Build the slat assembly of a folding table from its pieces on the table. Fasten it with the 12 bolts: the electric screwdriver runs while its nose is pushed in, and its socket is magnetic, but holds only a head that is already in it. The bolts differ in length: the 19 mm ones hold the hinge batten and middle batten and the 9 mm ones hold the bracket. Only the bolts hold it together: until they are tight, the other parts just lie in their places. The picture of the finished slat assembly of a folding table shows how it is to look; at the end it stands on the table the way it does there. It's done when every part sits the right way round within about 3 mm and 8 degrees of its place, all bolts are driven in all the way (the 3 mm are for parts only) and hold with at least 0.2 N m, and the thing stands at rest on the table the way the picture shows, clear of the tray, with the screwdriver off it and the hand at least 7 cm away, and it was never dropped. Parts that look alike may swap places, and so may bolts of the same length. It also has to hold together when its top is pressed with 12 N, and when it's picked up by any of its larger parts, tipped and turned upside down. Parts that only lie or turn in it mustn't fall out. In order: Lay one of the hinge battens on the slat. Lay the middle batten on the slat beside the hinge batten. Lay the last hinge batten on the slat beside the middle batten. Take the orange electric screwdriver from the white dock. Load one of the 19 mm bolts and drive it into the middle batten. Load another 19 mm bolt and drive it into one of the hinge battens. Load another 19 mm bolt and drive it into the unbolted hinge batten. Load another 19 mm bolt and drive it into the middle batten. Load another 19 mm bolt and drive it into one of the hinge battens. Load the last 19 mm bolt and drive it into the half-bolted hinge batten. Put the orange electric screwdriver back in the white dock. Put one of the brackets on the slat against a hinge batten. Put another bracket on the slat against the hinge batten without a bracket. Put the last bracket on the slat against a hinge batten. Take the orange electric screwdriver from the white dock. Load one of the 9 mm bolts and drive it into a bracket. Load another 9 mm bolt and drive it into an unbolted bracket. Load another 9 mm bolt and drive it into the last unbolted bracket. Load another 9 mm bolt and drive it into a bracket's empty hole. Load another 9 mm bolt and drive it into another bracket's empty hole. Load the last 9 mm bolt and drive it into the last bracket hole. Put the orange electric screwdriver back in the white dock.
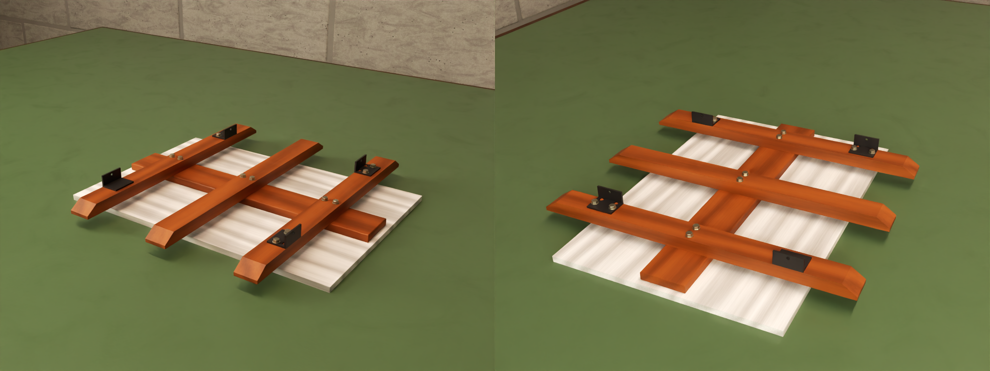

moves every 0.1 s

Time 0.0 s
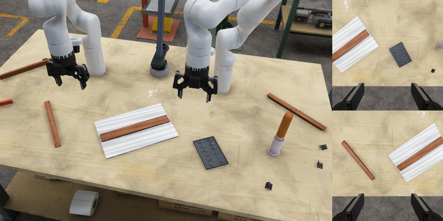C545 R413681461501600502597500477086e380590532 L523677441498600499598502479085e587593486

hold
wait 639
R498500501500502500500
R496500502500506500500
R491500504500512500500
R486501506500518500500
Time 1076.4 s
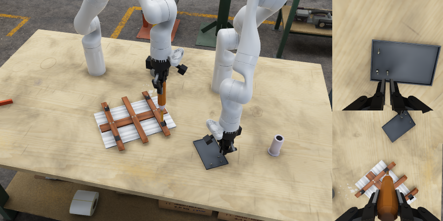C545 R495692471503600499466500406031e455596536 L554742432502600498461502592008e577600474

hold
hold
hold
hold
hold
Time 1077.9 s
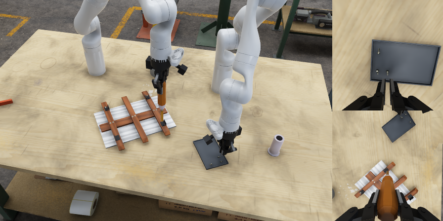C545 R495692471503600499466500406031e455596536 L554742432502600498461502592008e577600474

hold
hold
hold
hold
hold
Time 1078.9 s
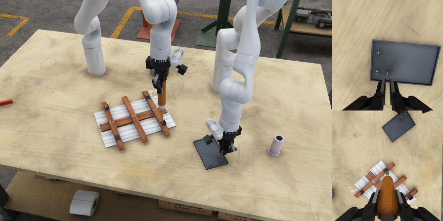C545 R495692471503600499466500406031e455596536 L554742432502600498461502592008e577600474

hold
hold
hold
hold
hold
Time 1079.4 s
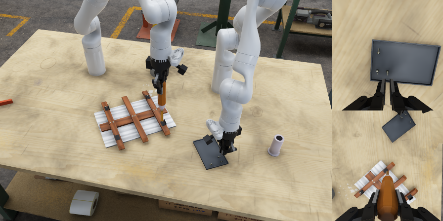C545 R495692471503600499466500406031e455596536 L554742432502600498461502592008e577600474

hold
hold
hold
hold
hold
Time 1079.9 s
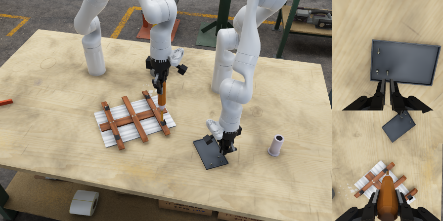C545 R495692471503600499466500406031e455596536 L554742432502600498461502592008e577600474

hold
hold
hold
hold
hold
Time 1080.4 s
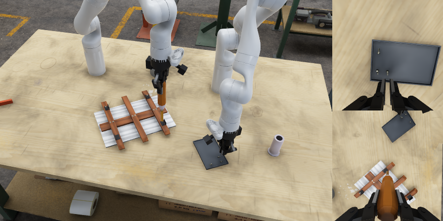C545 R495692471503600499466500406031e455596536 L554742432502600498461502592008e577600474

hold
hold
hold
hold
hold
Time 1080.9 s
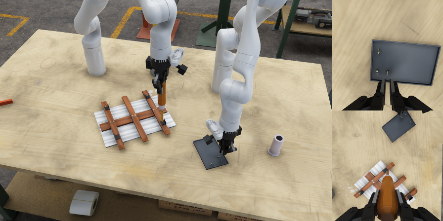C545 R495692471503600499466500406031e455596536 L554742432502600498461502592008e577600474

hold
R500497500
R500494501
R500491502
R500489505
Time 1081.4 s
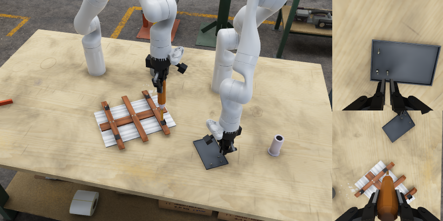C545 R495690471503600499466500406031e454596537 L554742432502600498461502592008e577600474

R500491507
R500497507
R500504505
R500508503
R501507501
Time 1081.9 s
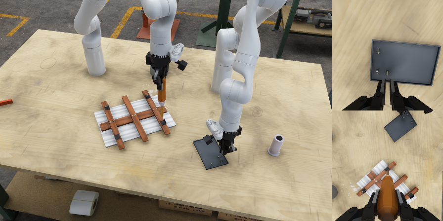C545 R495690474503600499466500406031e453594539 L554742432502600498461502592008e577600474

R500505500
R500502500
hold
R500499500
hold
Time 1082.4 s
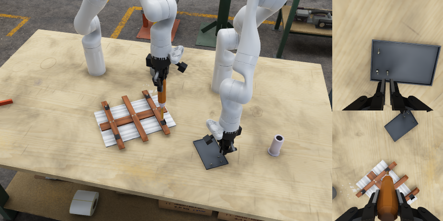C545 R495692474503600499466500406031e454595539 L554742432502600498461502592008e577600474

hold
hold
hold
hold
hold
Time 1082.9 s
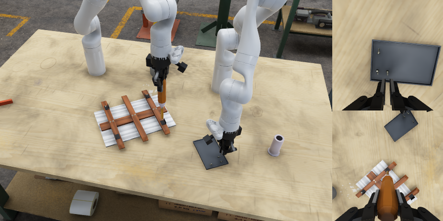C545 R495692474503600499466500406031e454595539 L554742432502600498461503592008e577600474

hold
hold
hold
hold
hold
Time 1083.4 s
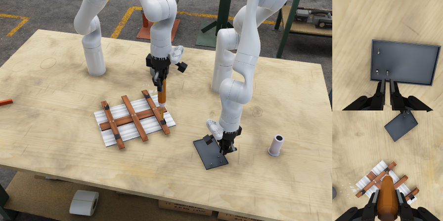C545 R495692474503600499466500406031e454595539 L554742432502600498461502592008e577600474

hold
hold
hold
hold
hold
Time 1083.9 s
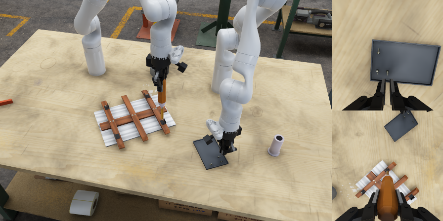C545 R495692474503600499466500406031e454595539 L554742432502600498461502592008e577600474

hold
hold
hold
hold
hold
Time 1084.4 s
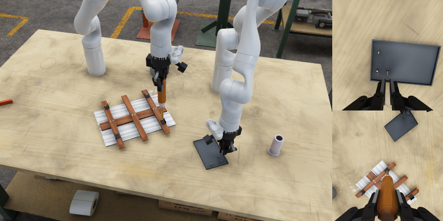C545 R495692474503600499466500406031e454595539 L554742432502600498461502592008e577600474

hold
hold
hold
hold
hold
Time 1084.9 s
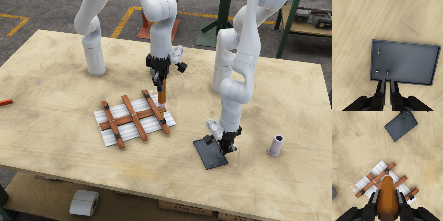C545 R495692474503600499466500406031e454595539 L554742432502600498461502592008e577600474

hold
hold
hold
hold
hold
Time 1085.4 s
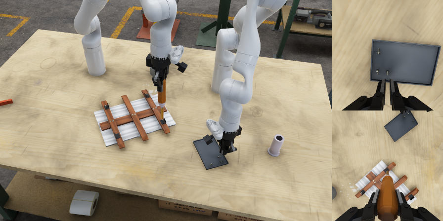C545 R495692474503600499466500406031e454595539 L554742432502600498461502592008e577600474

hold
hold
hold
hold
hold
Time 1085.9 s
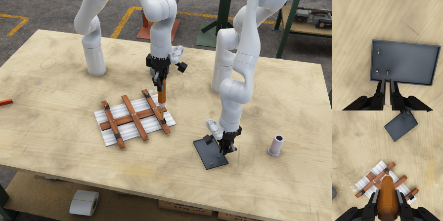C545 R495692474503600499466500406031e454595539 L554742432502600498461502592008e577600474

hold
hold
hold
hold
hold
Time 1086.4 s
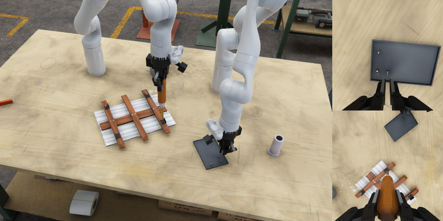C545 R495692474503600499466500406031e454595539 L554742432502600498461502592008e577600474

hold
hold
hold
hold
hold
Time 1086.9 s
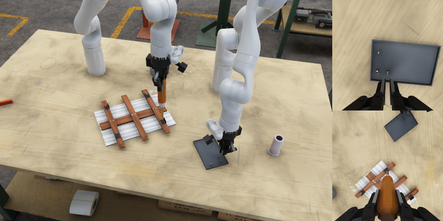C545 R495692474503600499466500406031e454595539 L554742432502600498461502592008e577600474

hold
hold
hold
hold
hold
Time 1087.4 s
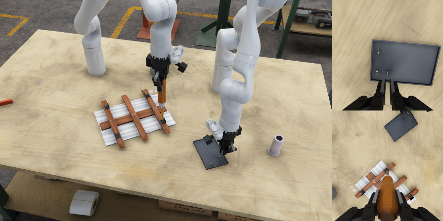C545 R495692474503600499466500406031e454595539 L554742432502600498461502592008e577600474

hold
hold
hold
hold
hold
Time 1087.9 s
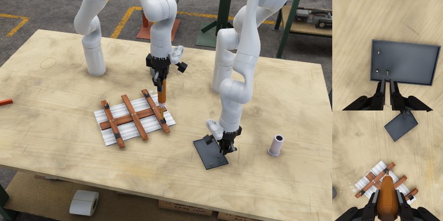C545 R495692474503600499466500406031e454595539 L554742432502600498461502592008e577600474

hold
hold
hold
hold
hold
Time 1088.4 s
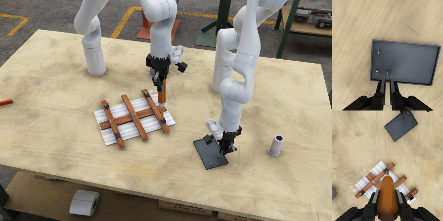C545 R495692474503600499466500406031e454595539 L554742432502600498461502592008e577600474

hold
hold
hold
hold
hold
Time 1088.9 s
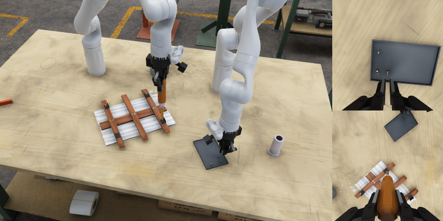C545 R495692474503600499466500406031e454595539 L554742432502600498461502592008e577600474

hold
hold
hold
hold
hold
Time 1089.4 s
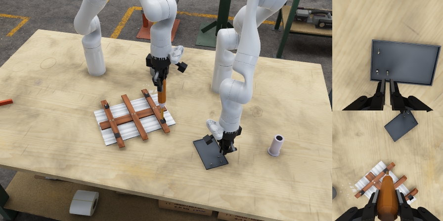C545 R495692474503600499466500406031e454595539 L554742432502600498461502592008e577600474

hold
hold
hold
hold
hold
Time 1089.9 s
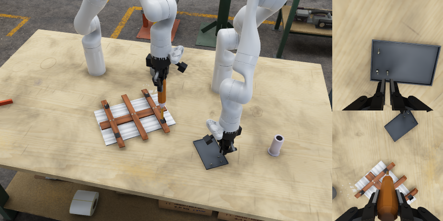C545 R495692474503600499466500406031e454595539 L554742432502600498461502592008e577600474

hold
hold
hold
hold
hold
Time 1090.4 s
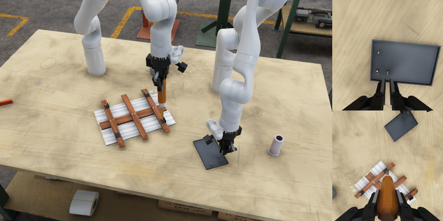C545 R495692474503600499466500406031e454595539 L554742432502600498461502592008e577600474

hold
hold
hold
hold
hold
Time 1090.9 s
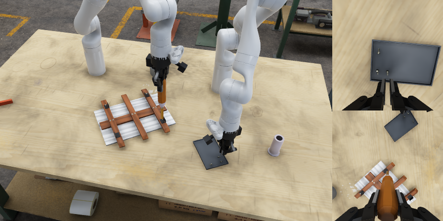C545 R495692474503600499466500406031e454595539 L554742432502600498461502592008e577600474

hold
hold
hold
hold
R500498500
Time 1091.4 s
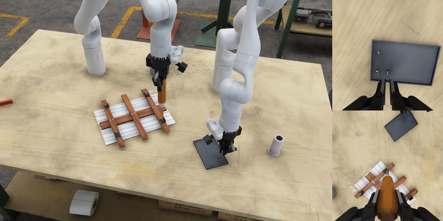C545 R495692474503600499466500406031e454595539 L554742432502600498461502592008e577600474

R500495501
R500491502
R500489505
R500492507
R499498508
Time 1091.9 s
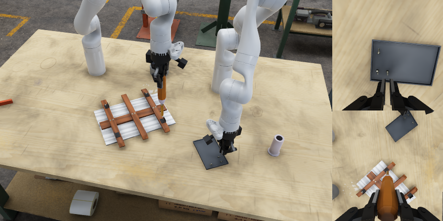C545 R495689476503600499466500406031e452593540 L554742432502600498461502592008e577600474

R499503507
R499507504
R499508501e505502501
R500506499
R500502500
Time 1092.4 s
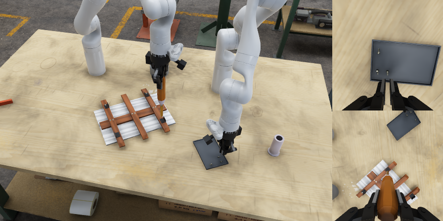C545 R495692478503600499466500406031e453593542 L554742432502600498461502592008e577600474

hold
R500499500
hold
hold
hold
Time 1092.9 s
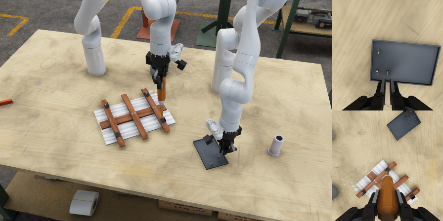C545 R495692478503600499466500406031e453593542 L554742432502600498461502592008e577600474

hold
hold
hold
hold
hold
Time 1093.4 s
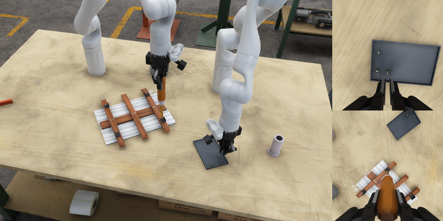C545 R495693478503600499466500406031e453593542 L554742432502600498461502592008e577600474

hold
hold
hold
hold
hold
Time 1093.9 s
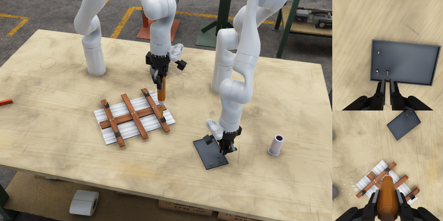C545 R495693478503600499466500406031e453593542 L554742432502600498461502592008e577600474

hold
hold
hold
hold
hold
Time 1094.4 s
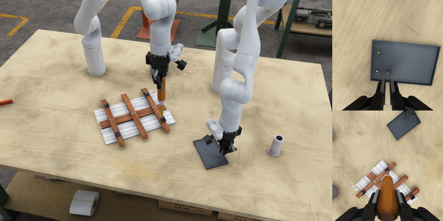C545 R495693478503600499466500406031e453593542 L554742432502600498461502592008e577600474

hold
hold
hold
hold
hold
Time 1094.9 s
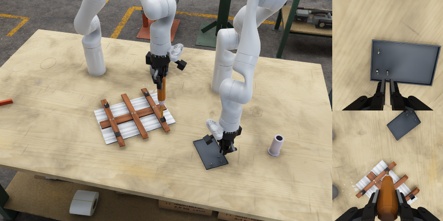C545 R495693478503600499466500406031e453593542 L554742432502600498461502592008e577600474

hold
hold
hold
hold
hold
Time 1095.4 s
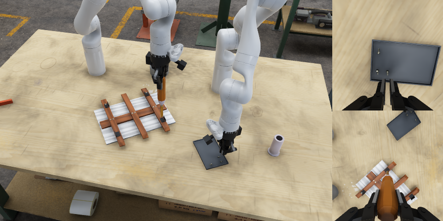C545 R495693478503600499466500406031e453593542 L554742432502600498461502592008e577600474

hold
hold
hold
hold
hold
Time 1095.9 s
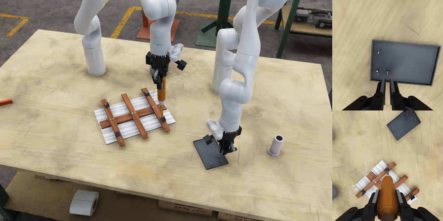C545 R495693478503600499466500406031e453593542 L554742432502600498461502592008e577600474

hold
hold
hold
hold
hold
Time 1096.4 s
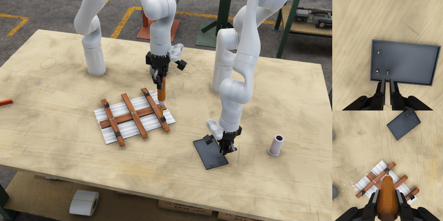C545 R495693478503600499466500406031e453593542 L554742432502600498461502592008e577600474

hold
hold
hold
hold
hold
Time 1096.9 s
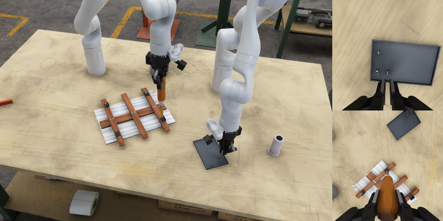C545 R495693478503600499466500406031e453593542 L554742432502600498461502592008e577600474

hold
hold
hold
hold
hold
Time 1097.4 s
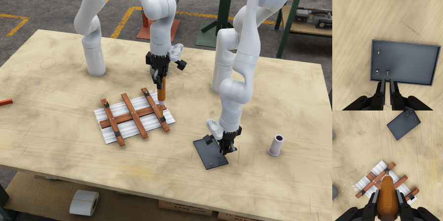C545 R495693478503600499466500406031e453593542 L554742432502600498461502592008e577600474

hold
hold
hold
hold
hold
